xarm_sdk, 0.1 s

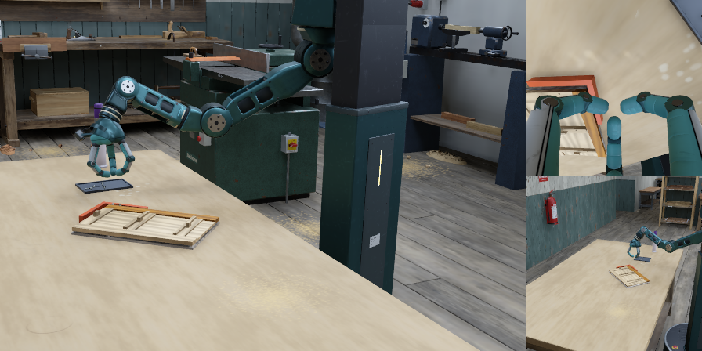R 332 526 80, -19 -1 -98, -7 -100 2, 18, tips 0 -17 137, 15 9 136, -15 9 137. Base. Camera -1281 1561 593, 68 -68 -26, -70 -71 3
arm.set_servo_cartesian([332.4, 526.0, 79.8, 178.7, 10.7, -4.1])
arm.set_gripper_position(104)
arm.move_thumb(0.0, -17.2, 136.7)
arm.move_index(15.1, 8.7, 136.3)
arm.move_middle(-15.1, 8.7, 136.8)
base.move(0.0, 0.0, 0.0)

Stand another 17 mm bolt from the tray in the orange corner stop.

arm.set_servo_cartesian([378.7, 512.6, 85.5, 179.3, 6.8, -6.6])
arm.set_gripper_position(105)
arm.move_thumb(0.0, -17.1, 136.7)
arm.move_index(14.8, 9.1, 136.4)
arm.move_middle(-14.9, 8.4, 136.9)
